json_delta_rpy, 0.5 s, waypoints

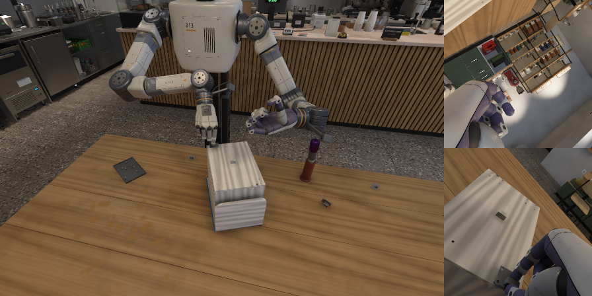R 458 122 219, 3 3 -100, 94 34 4, 0, tips 15 37 123, 16 57 125, 7 44 66, -10 41 59, -22 41 53. L 559 282 423, 35 -58 74, -28 68 67, 33, tips 15 -14 109, 15 -80 110, 7 -44 74, -10 -40 66, -21 -39 59. Base. Camera 1103 301 712, -77 -17 -62, -21 98 0

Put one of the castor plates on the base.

{"right": {"position": {"x": 1.0, "y": -0.5, "z": -8.9}, "rotation": {"roll": 1.4, "pitch": -1.1, "yaw": -1.2}, "thumb": {"thumb_x": 0.3, "thumb_y": 2.6, "thumb_z": -0.7}, "index": {"index_x": 0.2, "index_y": -3.1, "index_z": -0.9}, "middle": {"middle_x": -0.1, "middle_y": 0.0, "middle_z": -0.2}, "ring": {"ring_x": -0.2, "ring_y": 0.2, "ring_z": -0.1}, "little": {"little_x": 0.5, "little_y": -0.1, "little_z": 0.5}}, "left": {"position": {"x": -0.2, "y": -0.1, "z": 0.1}, "thumb": {"thumb_x": 0.0, "thumb_y": 0.2, "thumb_z": -0.4}, "index": {"index_x": 0.0, "index_y": -0.2, "index_z": 0.0}, "middle": {"middle_x": 0.0, "middle_y": -0.2, "middle_z": -0.5}, "ring": {"ring_x": -0.1, "ring_y": -0.1, "ring_z": -0.6}, "little": {"little_x": 0.2, "little_y": 0.1, "little_z": 0.0}}}
